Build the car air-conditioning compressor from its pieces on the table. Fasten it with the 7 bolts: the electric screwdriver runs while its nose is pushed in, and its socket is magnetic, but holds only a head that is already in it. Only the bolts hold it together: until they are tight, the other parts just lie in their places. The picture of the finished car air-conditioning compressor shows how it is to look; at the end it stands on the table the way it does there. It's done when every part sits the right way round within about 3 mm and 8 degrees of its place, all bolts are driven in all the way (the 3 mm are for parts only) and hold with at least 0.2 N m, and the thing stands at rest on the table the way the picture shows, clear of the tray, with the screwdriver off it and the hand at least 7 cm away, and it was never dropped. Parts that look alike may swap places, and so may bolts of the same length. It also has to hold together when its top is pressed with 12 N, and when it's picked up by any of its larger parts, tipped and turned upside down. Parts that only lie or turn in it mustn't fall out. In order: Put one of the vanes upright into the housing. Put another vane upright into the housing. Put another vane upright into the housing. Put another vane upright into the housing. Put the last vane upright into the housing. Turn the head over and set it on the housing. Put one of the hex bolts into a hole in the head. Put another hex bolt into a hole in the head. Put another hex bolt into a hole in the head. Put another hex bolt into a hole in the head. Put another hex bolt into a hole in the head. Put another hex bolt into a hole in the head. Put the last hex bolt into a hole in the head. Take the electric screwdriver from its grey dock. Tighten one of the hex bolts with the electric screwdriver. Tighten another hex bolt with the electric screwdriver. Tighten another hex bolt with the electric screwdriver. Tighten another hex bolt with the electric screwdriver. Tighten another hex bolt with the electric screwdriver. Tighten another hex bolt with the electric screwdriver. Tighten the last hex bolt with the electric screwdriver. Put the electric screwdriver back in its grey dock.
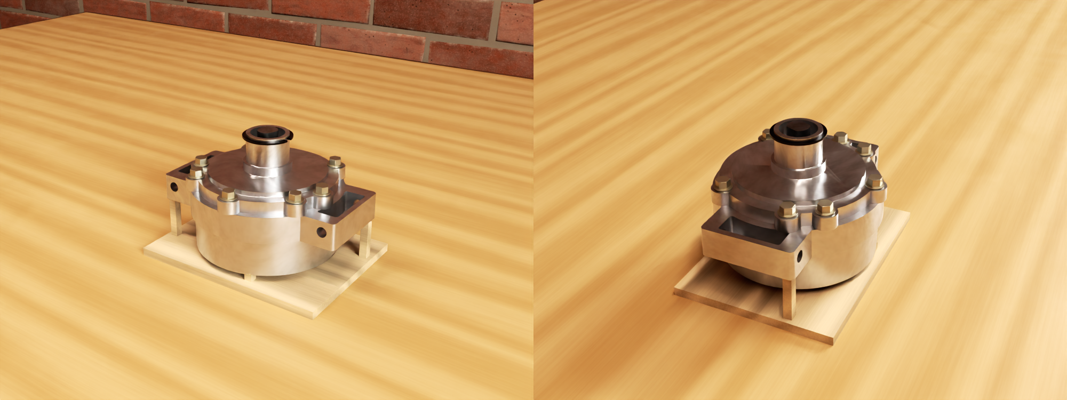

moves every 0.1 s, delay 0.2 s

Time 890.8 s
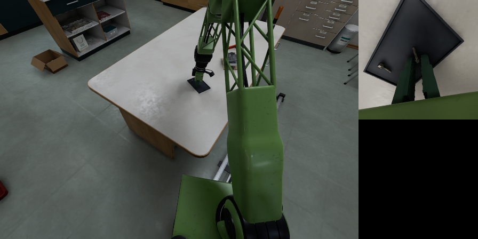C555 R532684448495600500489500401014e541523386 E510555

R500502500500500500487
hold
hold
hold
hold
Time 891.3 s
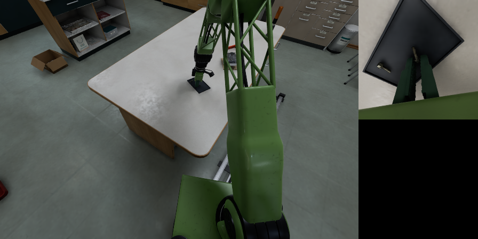C555 R532684448495600500489500401011e541523386 E510555

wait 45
R501494501500499501500
R502485502500498501500
R503483504500494503500
R502490507500488505500
R503498509500484506500
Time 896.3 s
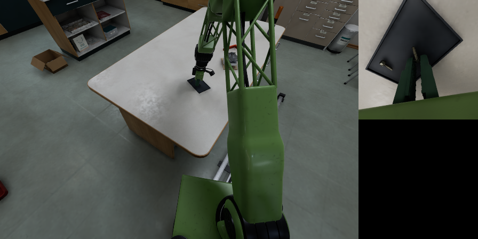C555 R532681448494600500491500400010e542521384 E510555

R502499509500484507500
R503499508499484507500
R504499508499483507500
R505499507498483507500
R505499507498483507500
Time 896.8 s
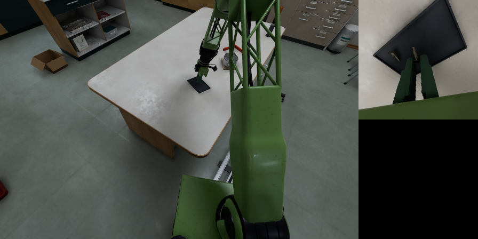C555 R533678453484599497517500401010e547523386 E510555

R504499507497483507500
R504498508497483506500
R505498508497483506500
R505498507496483506500
R506498506495483506500
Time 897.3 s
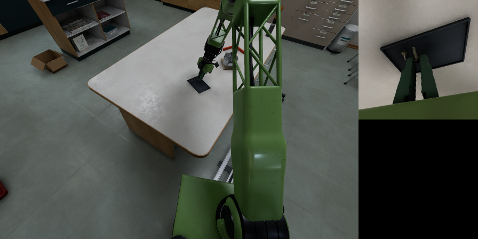C555 R536677457475596486548500412010e553528391 E510555

R507497506495483505500
R509497506495483505500
R509497506495483505500
R511496506495483504500
R511495506494483504500
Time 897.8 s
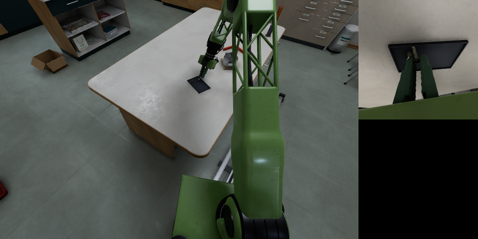C555 R539676460472591470573500432010e556537397 E510555

R511494506493483504500
R512494506493483503500
R513494506494483502500
R514493506494483502500
R515493506493483502500
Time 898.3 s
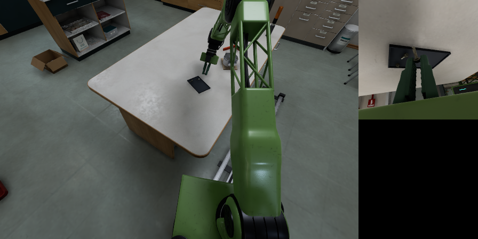C555 R545673463478585452591500458010e557547403 E510555

R516492506492483502500
R517491505492483501500
R517490505493483500500
R517490506493483499500
R518491507493482499500
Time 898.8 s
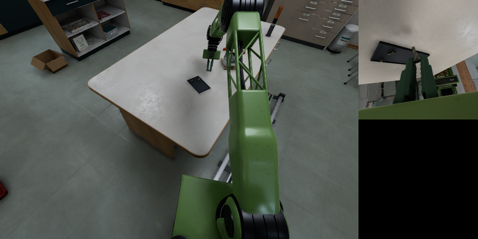C555 R553669467492578438599501489010e557558408 E510555

R519490507493482499500
R520489507493483499500
R520488508493483498500
R520489509493483497500
R518490511493483497500
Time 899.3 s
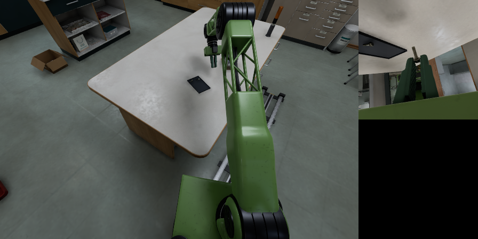C555 R563663470515570430598501521010e554566412 E510555

R518490512493482497500
R519491513493482496500
R519493515493483495500
R519494518493483495500
R518493519494482495500
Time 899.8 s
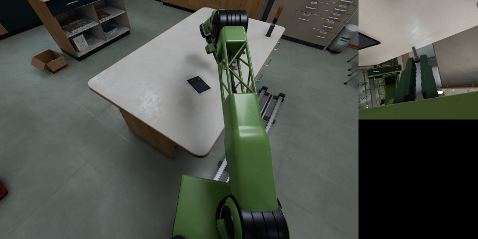C555 R573658476540559430586501551010e551573415 E510555

R517493520494482494500
R517495521494483493500
R515497524495483493500
R514497526495482493500
R513498528496482492500
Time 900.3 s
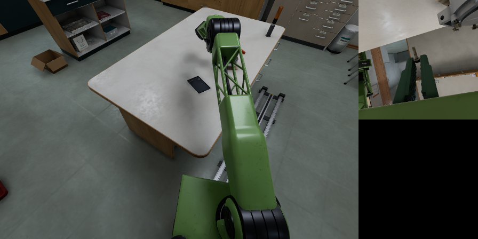C555 R583654486566546441567501574010e547581417 E510555

R514499530496483492500
R513498530496483492500
R512498530497483492500
R512497531497483491500
R513497531498482491500
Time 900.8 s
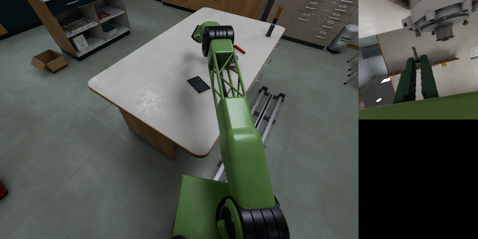C555 R590653501586532461541501591010e543589419 E510555

R513500531498483491500
R513501529499484492500
R512508523499488494500
R511513512500493497500
R508513505
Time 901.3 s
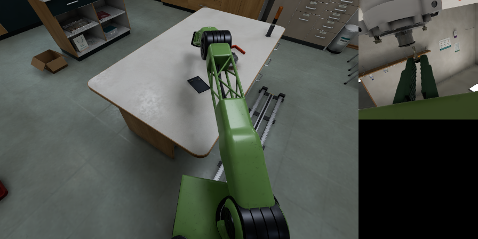C555 R597652517598516487513501599010e543594420 E510555

R505508501
R502503500500499500500
R501502500
hold
hold
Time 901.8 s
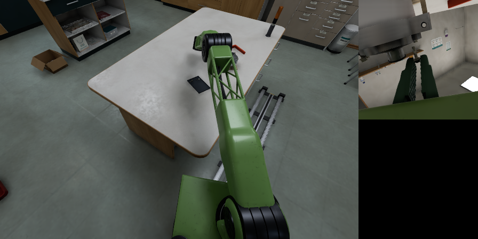C555 R601657520599513493507500600010e544597421 E510555

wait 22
R500501501
R501502502
R502502503
R502502503
R502502503
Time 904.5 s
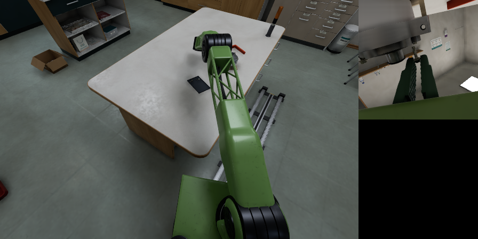C555 R601657520599513494506500600010e545598422 E510555

R502501503
R501501502
hold
R499502500
R500502500
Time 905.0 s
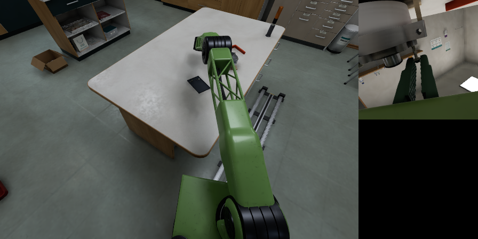C555 R602658522599513494506500600010e545601422 E510555

R500503500
R500503499
R500503500
R500504500
R500505500
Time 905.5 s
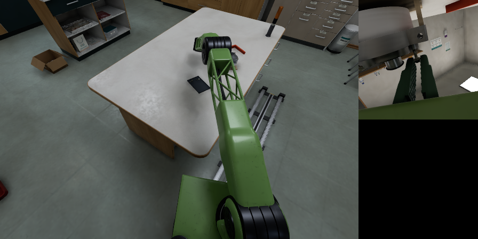C555 R602659522599513494506500600010e545601422 E510555

R501504500
R501504501
R500504501
R500504500
hold
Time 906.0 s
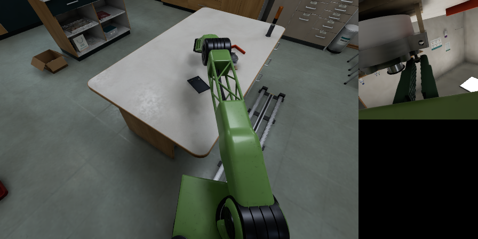C555 R602662522599513494506500600010e545603423 E510555

R501502500
hold
hold
R500500500
hold
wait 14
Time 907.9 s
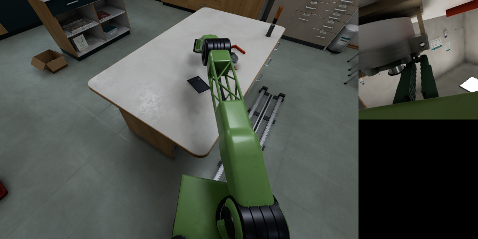C555 R602662522599513494506500600010e545603423 E510555

hold
hold
hold
hold
hold
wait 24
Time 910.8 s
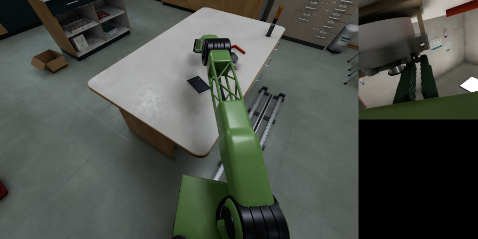C555 R602662522599513494506500600010e545603423 E510555

hold
hold
hold
hold
hold
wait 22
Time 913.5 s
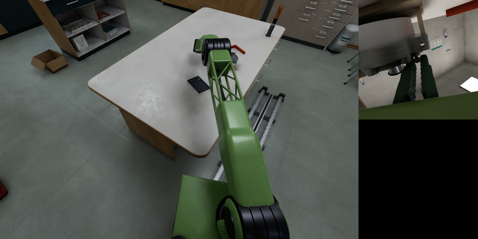C555 R602662522599513494506500600010e545603423 E510555

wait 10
R500500500500500500514
R501500500500500500506
hold
hold
hold
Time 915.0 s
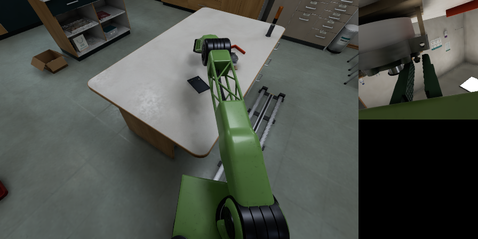C555 R602662522599513494506500600016e545603423 E510555

R498493498500500501500
R496484496500500502500
R487484491501499507504
R476493487501497514500
R469498483501496517500
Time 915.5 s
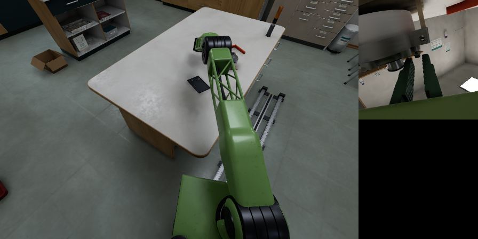C555 R601659521599515494506500600017e545599422 E510555

R467500481501497519500
R467504480500497519500
R468505477500496519500
R468508475500496520500
R468509473499496520504
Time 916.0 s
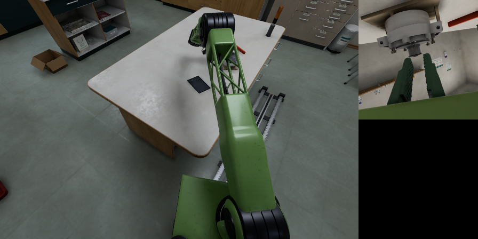C555 R586657512591542500500500600021e538572414 E510555

R470513470499496520500
R471517467499496519500
R473517466498497519500
R473518467498497520500
R474517468498496520500
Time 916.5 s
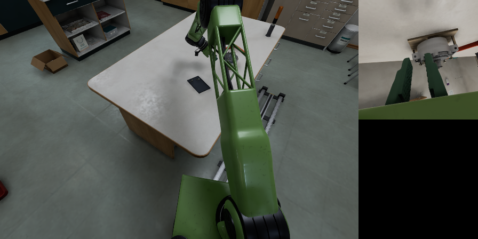C555 R569663497571570506492499600025e536549403 E510555

R473514469497496519500
R473512472497496519500
R473511473497496520500
R473508473497497520500
R472506474496497519504
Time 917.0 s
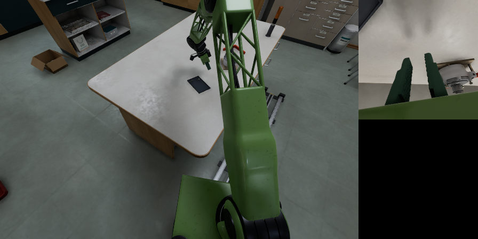C555 R555671480543590507485499599025e537534393 E510555

R472505476496497518500
R474505477496497517496
R482509482497497513500
R491513489498498508500
R497514496499499504500
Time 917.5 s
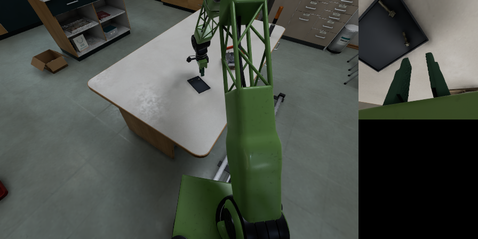C555 R540674466512599504480499598027e540525387 E510555

R500509499499500502500
hold
R500501500
hold
hold
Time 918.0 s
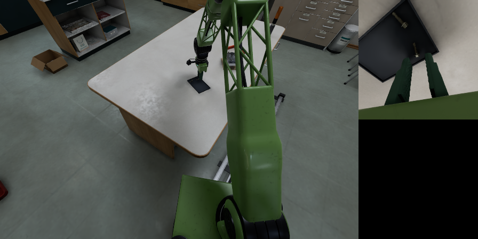C555 R538679463504600502479499598025e542527389 E510555

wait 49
R500501500500500500491
R500502500
R500503499500501500500
R501504499
R501504500500501500500
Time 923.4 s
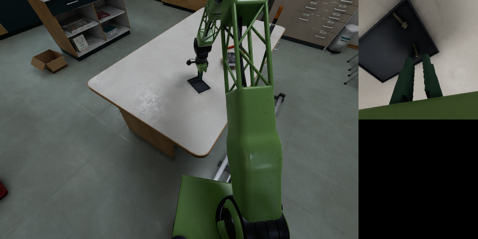C555 R538679463504600502479499598017e542527389 E510555

R501504501
R500504501
R500504500
R500504500
R501503501
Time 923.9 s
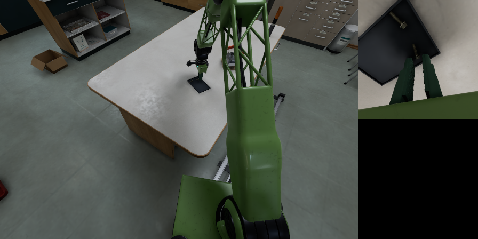C555 R538681463504600502480499598016e542529390 E510555

R500504501
R500503500
R499503499
R499505499
R500500500
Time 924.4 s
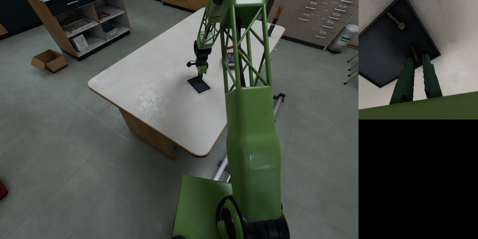C555 R538683463504600502480499598016e542530391 E510555

R500500499
hold
hold
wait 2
R500500500500500500497
R499501499
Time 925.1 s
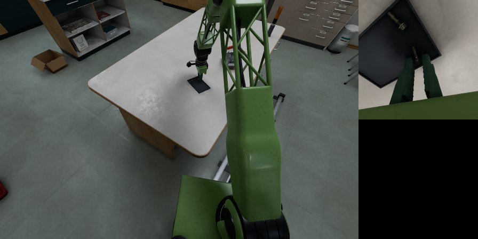C555 R538683463504600502480499598016e542529391 E510555

R499502499
hold
R500501500500500500487
hold
hold
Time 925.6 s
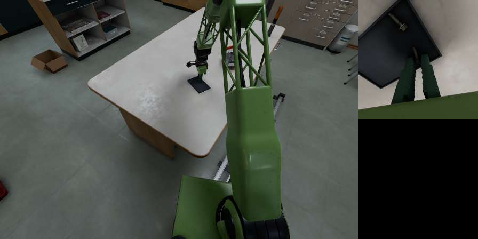C555 R538683463504600502480499598011e542529391 E510555

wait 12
R500501500
hold
hold
hold
hold
hold
hold
hold
hold
hold
R500500500
R502492501
R505484504501500497500
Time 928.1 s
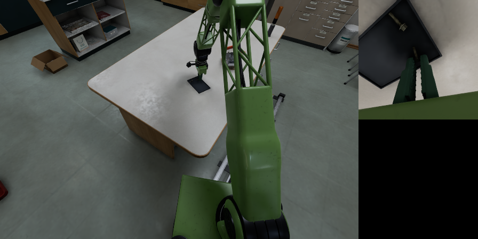C555 R538683463504600502480499598010e542529391 E510555

R513481512502500491500
R521485521503499486500
R527488526504499483500
R528489527504499481500
R527490527504499481500
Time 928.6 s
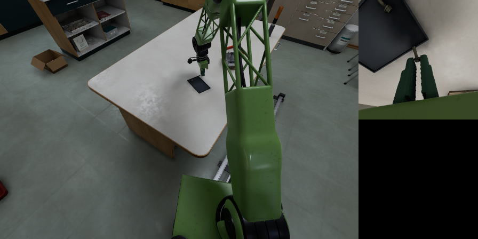C555 R545676469518598505479499598010e541528389 E510555

R527490526504499481500
R528488525505499480500
R527487526505499480500
R526486527505499481500
R526484527505499481500
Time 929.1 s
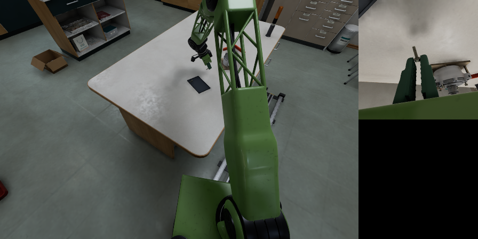C555 R559670482549586512477499597010e538534393 E510555

R526484527505499481500
R526486527505499480500
R527485527505499480500
R527484526505499481500
R526484526505499481500
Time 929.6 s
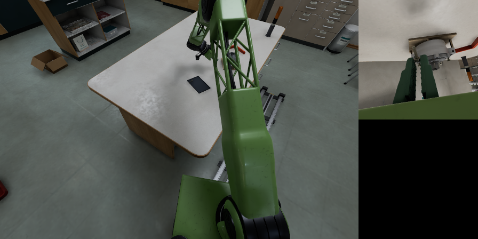C555 R573663496574564519476500597010e536543400 E510555

R524486526505498481500
R523485526505498481500
R524484525505499481500
R523488525505499481500
R521495523505499483500
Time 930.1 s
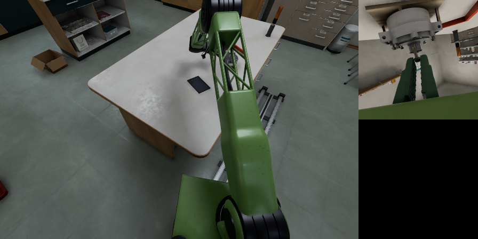C555 R587655510590535525474500596010e538556407 E510555

R517503516503499488500
R513509509502499494500
R508509504
R504506502
R501503501
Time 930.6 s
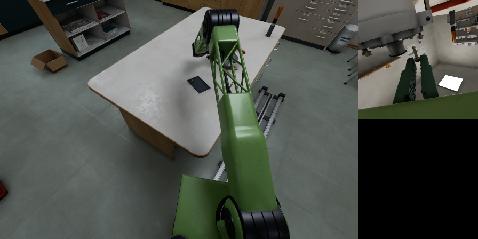C555 R596655519595514527473500596010e542571414 E510555

hold
hold
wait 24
R500502501
R500503502
R500503503
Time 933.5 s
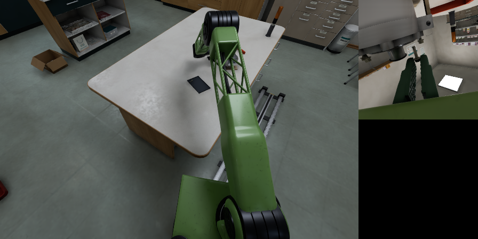C555 R597656519595514527472500596010e543573414 E510555

R500502503
R500503502
R499503502
R499501501500500499500
R500501501
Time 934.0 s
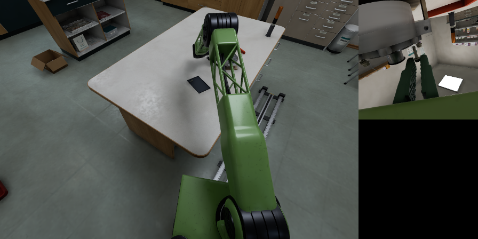C555 R597658520595514527472500596010e543575415 E510555

R500502500
R500503500
R500503500
R500504499
R500504499
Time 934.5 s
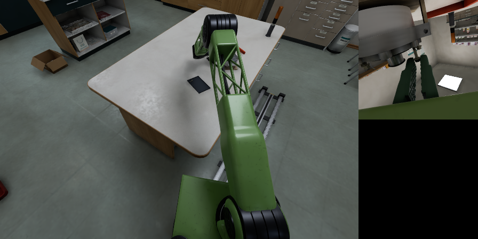C555 R596659521595513527472500596010e542576416 E510555

R500504500
R500504500
R500504500
R500503500
R500504501
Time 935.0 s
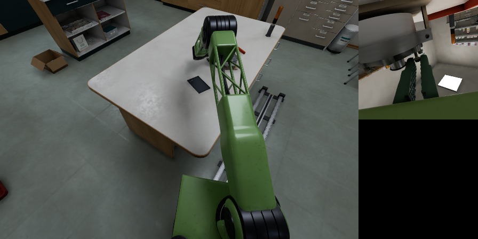C555 R596661520595513527472500596010e542578416 E510555

R500503501
R500503501
R500500500
hold
hold
